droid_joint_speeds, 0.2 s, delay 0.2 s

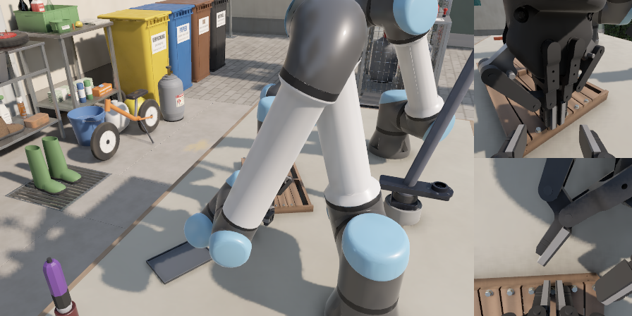R joints 49 28 101 131 90 -64, 359 129 811, 1 2 -100, 92 39 1, 5. L joints -19 15 142 103 35 30, 369 176 811, -18 -92 -34, -98 19 0, 54. Camera 72 1046 1454, 34 -82 -47, -93 -38 -2

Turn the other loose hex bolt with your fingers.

[-0.01, -0.01, -0.01, -0.03, 0.00, -0.01, 1.00, 0.00, 0.00, 0.00, 0.00, 0.00, 0.00, 0.36]
